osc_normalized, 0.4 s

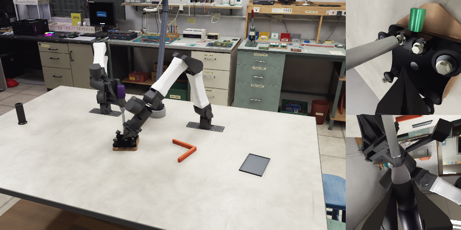R 326 -41 194, 29 95 -14, -96 30 -1, 31. L 381 -16 43, 35 -55 -76, -9 79 -61, 0. Camera 1578 656 777, -86 -30 -41, -33 94 -1

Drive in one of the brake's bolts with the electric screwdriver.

[0.007, 0.003, -0.025, -0.007, 0.013, 0.001, 0.44, 0.000, 0.000, 0.000, 0.000, 0.000, 0.000, 1.00]
